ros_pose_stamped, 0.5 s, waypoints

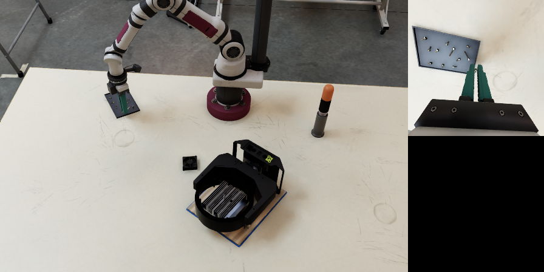R 89 -391 37, 2 3 -100, 79 62 4, 6. Camera 1338 30 1267, -68 -6 -73, -9 100 0
pose: {position: {x: 0.0891, y: -0.3905, z: 0.0371}, orientation: {x: 0.437, y: 0.899, z: 0.018, w: 0.005}}
gripper: {position: 0.0061}

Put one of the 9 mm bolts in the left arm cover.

pose: {position: {x: 0.1508, y: -0.2946, z: 0.0471}, orientation: {x: 0.499, y: 0.837, z: 0.168, w: -0.146}}
gripper: {position: 0.0001}
